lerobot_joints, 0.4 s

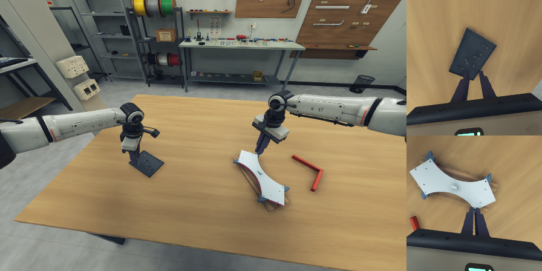R joints 93 36 -111 73 -82 72 -86, 559 -263 76, 0 -1 -100, 86 52 0, 6. L joints 83 37 -102 76 -103 85 -44, 534 316 49, -2 28 -96, -100 -7 0, 30. Torso joints 353. Base. Head 0 44. Camera 152 0 566, 72 0 -69, 0 -100 0
{"right_j1.pos": 92.7, "right_j2.pos": 36.2, "right_j3.pos": -111.0, "right_j4.pos": 72.5, "right_j5.pos": -82.1, "right_j6.pos": 72.1, "right_j7.pos": -86.4, "right_grip.pos": 5, "left_j1.pos": 83.5, "left_j2.pos": 37.2, "left_j3.pos": -102.1, "left_j4.pos": 76.3, "left_j5.pos": -102.9, "left_j6.pos": 84.6, "left_j7.pos": -44.1, "left_grip.pos": 23, "t1.pos": 353.3, "forward.pos": 0.0, "left.pos": 0.0, "turn_left.pos": 0.0, "pan.pos": -0.1, "tilt.pos": 43.9}

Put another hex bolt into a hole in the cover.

{"right_j1.pos": 91.4, "right_j2.pos": 34.9, "right_j3.pos": -110.7, "right_j4.pos": 69.1, "right_j5.pos": -81.8, "right_j6.pos": 71.7, "right_j7.pos": -88.4, "right_grip.pos": 0, "left_j1.pos": 81.4, "left_j2.pos": 36.5, "left_j3.pos": -102.6, "left_j4.pos": 75.3, "left_j5.pos": -103.9, "left_j6.pos": 82.6, "left_j7.pos": -43.7, "left_grip.pos": 7, "t1.pos": 353.4, "forward.pos": 0.0, "left.pos": 0.0, "turn_left.pos": 0.0, "pan.pos": -0.1, "tilt.pos": 43.9}
